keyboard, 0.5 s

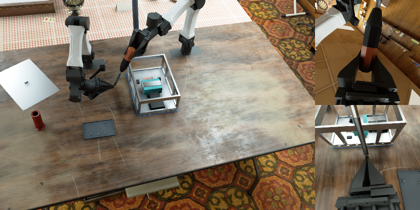R -119 1199 1067, 78 59 19, 33 -13 -94, 2. L -41 1026 1113, -53 -8 -84, 82 19 -53, 34. Camera 2071, 7 78 63, 100 -9 0

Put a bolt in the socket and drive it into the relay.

R> d2 r3 w1 i1 l1 x2 L> d1 r1 x10
